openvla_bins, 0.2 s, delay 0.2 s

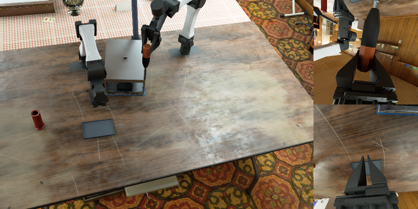R -295 -25 1564, -10 62 78, 95 -17 25, 11. L -49 -242 1481, -38 88 -29, 92 34 -18, 34. Camera 2071, 9 -62 -78

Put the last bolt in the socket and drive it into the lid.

128 128 128 128 128 128 36 128 128 128 128 128 128 81
